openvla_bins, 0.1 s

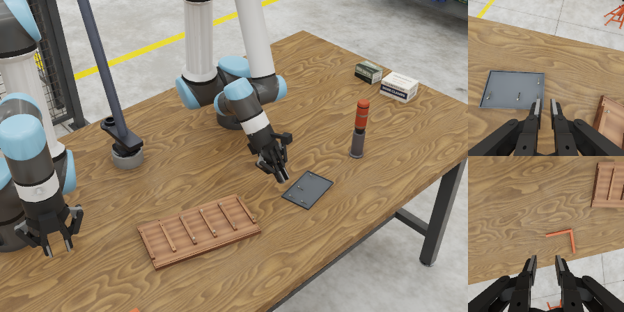R -362 180 1129, 3 78 62, 91 -28 31, 30. L 136 52 1603, 46 87 20, -60 46 -66, 14. Camera 1140, -2 -78 -63

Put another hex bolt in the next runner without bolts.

128 128 128 128 128 128 90 132 134 134 127 138 124 43
